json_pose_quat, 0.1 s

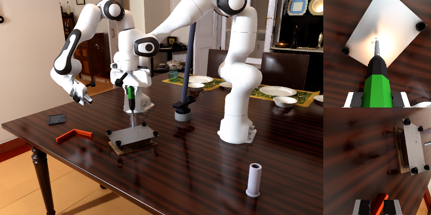R 385 -384 147, -22 79 -57, 39 61 69, 14. L 415 -8 273, 2 1 -100, 23 -97 0, 28. Camera 1250 854 632, -73 -59 -35, -63 78 -2
{"right": {"position": [0.385, -0.384, 0.147], "rotation": [0.190, -0.132, -0.877, -0.421], "gripper": 0.014}, "left": {"position": [0.415, -0.008, 0.273], "rotation": [0.003, -0.993, -0.114, -0.011], "gripper": 0.028}}

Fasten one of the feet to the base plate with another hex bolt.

{"right": {"position": [0.385, -0.407, 0.144], "rotation": [0.147, -0.024, -0.909, -0.389]}, "left": {"position": [0.415, -0.005, 0.271], "rotation": [0.004, -0.993, -0.114, -0.012], "gripper": 0.000}}
